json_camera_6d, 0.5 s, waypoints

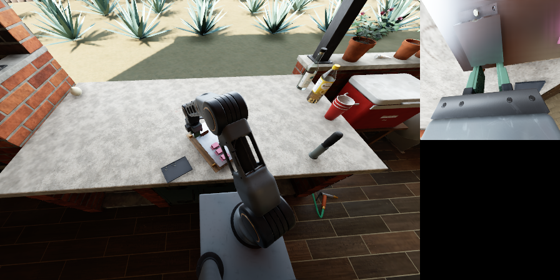R -87 -41 834, 3 57 82, 58 66 -48, 26. Base. Head -4 54. Camera 716, 0 -59 -81
{"arm": {"position": [-0.087, -0.041, 0.834], "rotation": [0.812, -0.492, 0.315, 0.583, 0.656, -0.479], "gripper": 0.026}, "base": [0.000, 0.000, 0.000], "head": [-0.069, 0.943]}

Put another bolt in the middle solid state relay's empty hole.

{"arm": {"position": [-0.087, -0.042, 0.830], "rotation": [0.807, -0.497, 0.319, 0.590, 0.652, -0.476], "gripper": 0.026}, "base": [0.000, 0.000, 0.000], "head": [-0.071, 0.943]}
